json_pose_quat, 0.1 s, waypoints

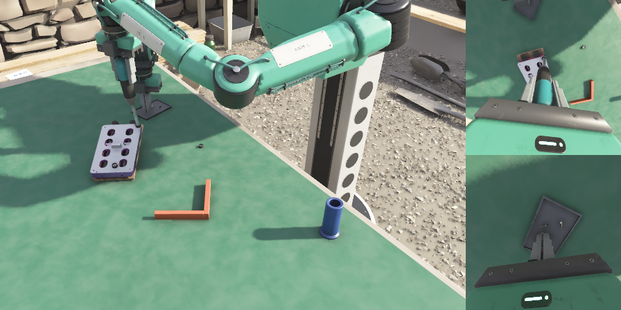R 474 -333 775, 0 0 -100, -75 66 0, 2. L 596 -154 996, -2 1 -100, -50 86 2, 33. Base. Camera 975 886 1527, -46 -66 -59, -82 57 0
{"right": {"position": [0.474, -0.333, 0.775], "rotation": [0.001, 0.411, -0.912, 0.002], "gripper": 0.002}, "left": {"position": [0.596, -0.154, 0.996], "rotation": [0.011, 0.260, -0.966, -0.007], "gripper": 0.033}, "base": [0.000, 0.000, 0.000]}

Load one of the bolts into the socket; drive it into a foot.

{"right": {"rotation": [0.000, 0.408, -0.913, 0.003], "gripper": 0.000}, "left": {"position": [0.597, -0.155, 1.000], "rotation": [0.006, 0.256, -0.967, -0.001], "gripper": 0.024}, "base": [0.000, 0.001, 0.000]}
